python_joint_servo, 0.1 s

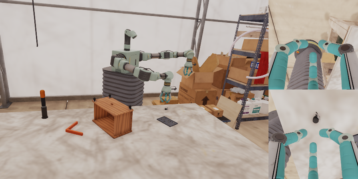R joints 82 20 -94 91 -129 101 -63, 510 -65 92, -1 -1 -100, 23 -97 1, 31, tips 0 -23 146, 20 12 146, -20 12 146. L joints 94 54 -82 63 -138 126 -47, 557 486 253, 0 0 -100, 98 -19 0, 27, tips 0 21 146, 18 -11 146, -18 -11 146. Torso joints 355. Base. Camera 996 -1610 705, -45 84 -31, 87 49 6
right.servo_j([1.426, 0.357, -1.635, 1.589, -2.258, 1.760, -1.100])
right.gripper.move(0.031)
right.move_thumb(0.000, -0.023, 0.146)
right.move_index(0.020, 0.012, 0.146)
right.move_middle(-0.020, 0.012, 0.146)
left.servo_j([1.641, 0.950, -1.425, 1.104, -2.403, 2.201, -0.817])
left.gripper.move(0.027)
left.move_thumb(0.000, 0.021, 0.146)
left.move_index(0.018, -0.011, 0.146)
left.move_middle(-0.018, -0.011, 0.146)
torso.move(0.355)
base.move(0.000, 0.000, 0.000)

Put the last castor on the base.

right.servo_j([1.437, 0.344, -1.710, 1.555, -2.196, 1.654, -1.512])
right.move_thumb(0.000, -0.024, 0.146)
left.move_thumb(0.000, 0.022, 0.147)
